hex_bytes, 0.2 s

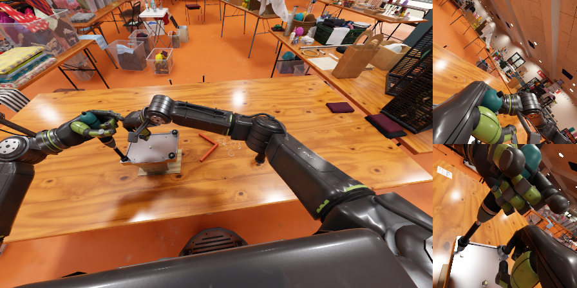R -297 420 366, -24 97 9, -90 -26 36, 5, tips 18 33 106, 18 61 108, 6 43 74, -10 40 66, -21 39 60. L -283 284 291, 99 0 -13, -13 2 -99, 20, tips 15 -22 124, 15 -71 125, 7 -43 75, -10 -37 71, -22 -33 68. Base. Head -8 52. Camera 609, 0 79 62, 100 0 0

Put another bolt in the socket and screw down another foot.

800800800800800800F2780080080080080080080080080080080080080080080080781E7FF800800800CBA800800800800800800800800800800800800800800800800800800800800
